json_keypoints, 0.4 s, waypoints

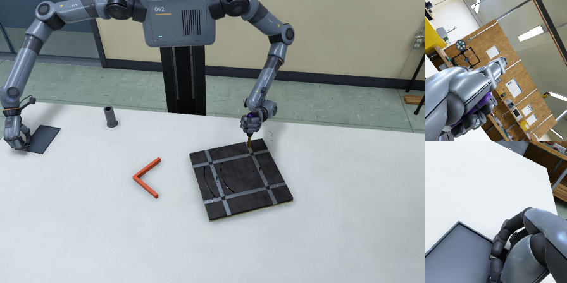R 364 -648 3, 6 24 -97, 98 -22 0, 0, tips 17 36 108, 25 55 109, 6 44 75, -13 40 67. L 455 196 185, 25 -94 24, -93 -31 -21, 0, tips 70 -94 79, 25 -46 84, 6 -35 72, -13 -37 72. Base. Camera 1411 43 1087, -69 5 -73, 7 100 0
{"right": {"points": [357.2, -676.4, 119.2, 354.2, -645.7, 2.8, 373.8, -650.1, 2.9], "thumb": [17.3, 36.0, 108.0], "index": [24.7, 55.3, 109.1], "middle": [5.6, 43.6, 74.9], "ring": [-13.1, 40.3, 67.1]}, "left": {"points": [424.6, 308.0, 156.0, 445.9, 192.5, 183.0, 464.4, 198.7, 187.1], "thumb": [69.7, -93.6, 79.1], "index": [24.6, -46.3, 83.9], "middle": [5.6, -35.0, 71.9], "ring": [-12.7, -37.0, 71.9]}, "base": [0.0, 0.0, 0.000]}

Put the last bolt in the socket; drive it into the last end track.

{"right": {"points": [357.8, -675.9, 119.4, 354.7, -645.2, 3.0, 374.2, -649.6, 3.1], "thumb": [17.3, 39.8, 107.6], "index": [24.7, 50.9, 109.2], "middle": [5.6, 43.6, 75.1], "ring": [-13.2, 40.3, 67.2]}, "left": {"points": [423.1, 309.5, 149.4, 445.4, 194.4, 177.2, 464.0, 200.7, 180.9], "thumb": [67.2, -95.3, 79.3], "index": [24.7, -45.6, 80.7], "middle": [5.6, -36.9, 67.6], "ring": [-12.8, -37.6, 67.2]}, "base": [0.0, -0.1, 0.000]}
